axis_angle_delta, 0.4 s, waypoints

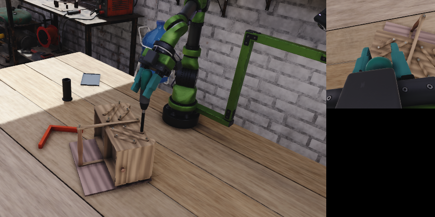R 414 106 316, 62 1 -79, 1 -100 0, 37. Camera 1016 626 708, -71 -51 -49, -63 77 12

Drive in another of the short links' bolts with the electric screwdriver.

position: 0.0 -0.4 1.6; rotation: 0.64 0.77 0.06 0.2; gripper: 2.7
